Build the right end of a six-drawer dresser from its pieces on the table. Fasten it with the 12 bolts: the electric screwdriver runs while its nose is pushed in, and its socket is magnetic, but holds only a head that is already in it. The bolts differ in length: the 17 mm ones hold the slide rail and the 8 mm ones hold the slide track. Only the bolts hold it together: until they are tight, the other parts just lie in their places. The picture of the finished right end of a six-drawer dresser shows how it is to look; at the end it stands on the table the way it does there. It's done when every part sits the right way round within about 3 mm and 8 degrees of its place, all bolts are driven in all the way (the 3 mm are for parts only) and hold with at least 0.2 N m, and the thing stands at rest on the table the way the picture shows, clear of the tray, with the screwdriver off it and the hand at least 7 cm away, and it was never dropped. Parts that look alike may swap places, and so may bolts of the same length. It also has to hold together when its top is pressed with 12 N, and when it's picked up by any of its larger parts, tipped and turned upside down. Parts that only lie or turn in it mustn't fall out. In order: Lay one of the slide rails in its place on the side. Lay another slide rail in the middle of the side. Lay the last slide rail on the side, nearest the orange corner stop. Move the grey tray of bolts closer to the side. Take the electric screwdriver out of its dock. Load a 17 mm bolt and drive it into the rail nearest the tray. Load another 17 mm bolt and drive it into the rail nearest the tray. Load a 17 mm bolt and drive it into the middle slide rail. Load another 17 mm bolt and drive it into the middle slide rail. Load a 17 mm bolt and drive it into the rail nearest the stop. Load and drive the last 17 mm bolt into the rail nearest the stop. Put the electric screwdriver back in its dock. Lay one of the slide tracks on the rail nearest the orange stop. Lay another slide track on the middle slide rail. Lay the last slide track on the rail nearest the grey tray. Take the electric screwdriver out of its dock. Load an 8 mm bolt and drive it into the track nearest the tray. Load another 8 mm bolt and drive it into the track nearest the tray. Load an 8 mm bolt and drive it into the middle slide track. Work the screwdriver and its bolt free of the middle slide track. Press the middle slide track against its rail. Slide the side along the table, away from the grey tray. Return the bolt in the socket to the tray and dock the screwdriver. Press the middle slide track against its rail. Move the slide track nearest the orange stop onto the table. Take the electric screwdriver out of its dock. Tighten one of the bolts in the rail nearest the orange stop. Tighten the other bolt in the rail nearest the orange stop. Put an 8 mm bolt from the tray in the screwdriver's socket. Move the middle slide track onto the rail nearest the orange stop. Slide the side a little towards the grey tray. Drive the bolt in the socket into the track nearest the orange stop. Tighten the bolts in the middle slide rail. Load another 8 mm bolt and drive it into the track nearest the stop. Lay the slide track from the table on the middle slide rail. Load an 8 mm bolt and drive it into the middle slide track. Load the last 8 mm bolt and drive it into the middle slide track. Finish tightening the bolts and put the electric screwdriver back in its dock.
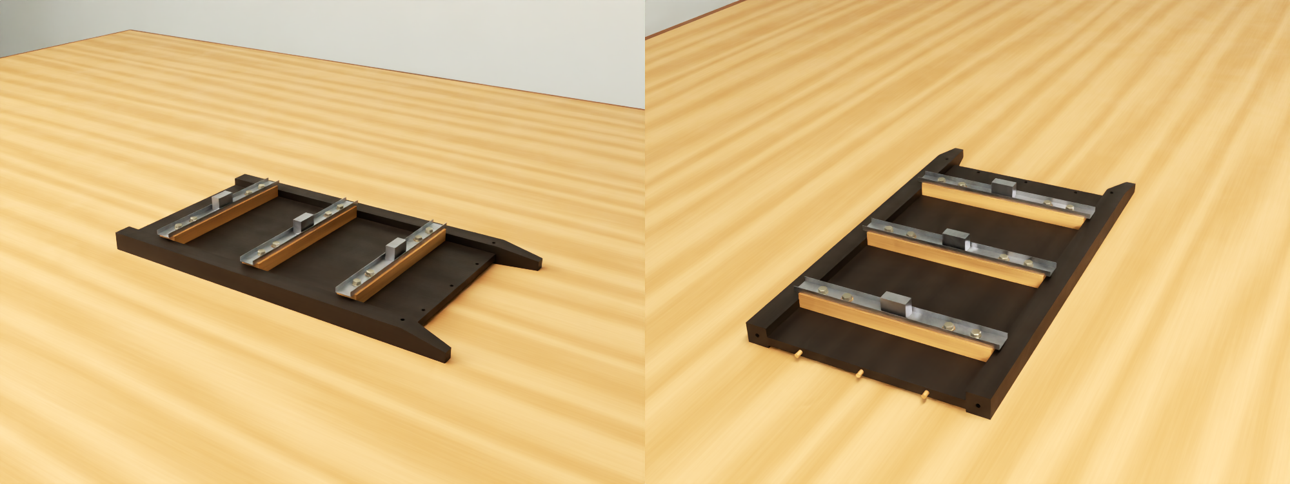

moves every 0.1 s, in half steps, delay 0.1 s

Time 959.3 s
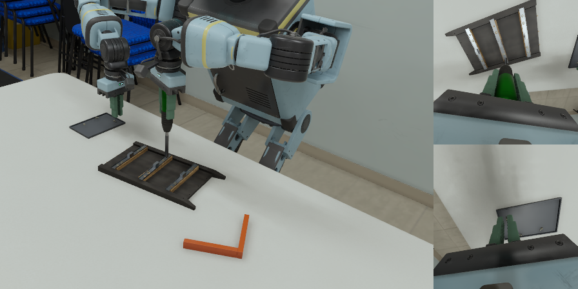C530 R429668577500600500439500421009e395589642 L473637523500600500448500585031e541579488

hold
hold
hold
hold
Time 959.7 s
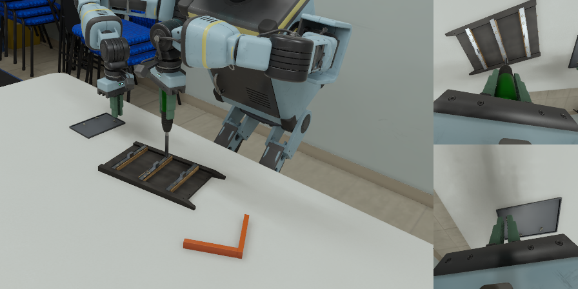C530 R429668577500600500439500421009e395589642 L473637523500600500448500585031e541579488

hold
hold
hold
hold
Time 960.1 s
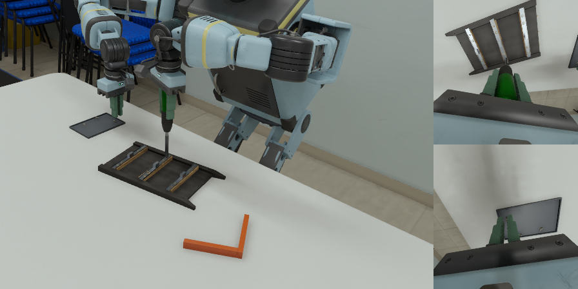C530 R429668577500600500439500421009e395589642 L473637523500600500448500585031e541579488

hold
hold
hold
hold
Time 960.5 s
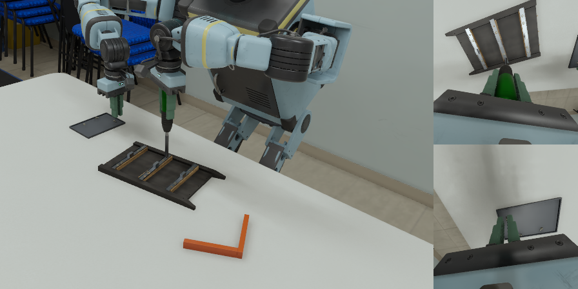C530 R429668577500600500439500421009e395589642 L473637523500600500448500585031e541579488

hold
hold
hold
hold
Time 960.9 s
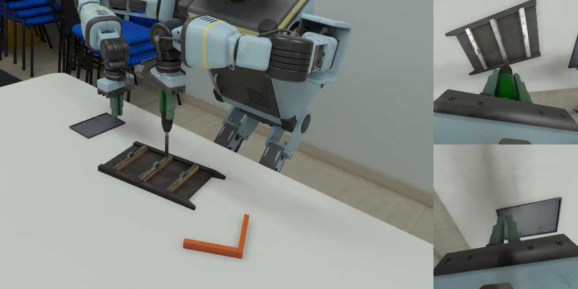C530 R429668577500600500439500421009e395589642 L473637523500600500448500585031e541579488

hold
hold
hold
hold
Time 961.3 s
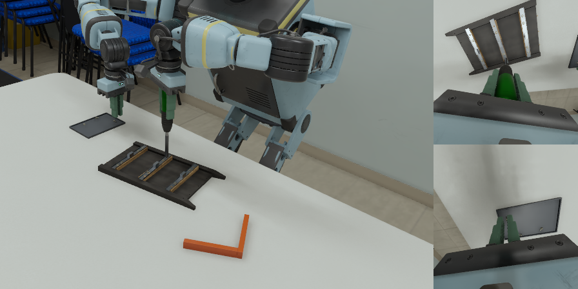C530 R429668577500600500439500421009e395589642 L473637523500600500448500585031e541579488

R498504501
R498510501 L498504501
R498514501 L498508501
R497516502 L498510501
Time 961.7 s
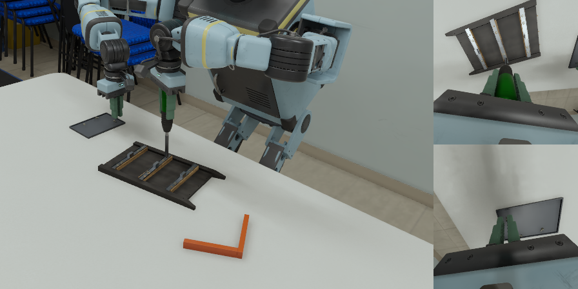C530 R428669578500600500439500421009e395589642 L473637523501600500448501585031e541579488

R498516501 L500510500
R501514502
R500512500 L500508503
R500512500
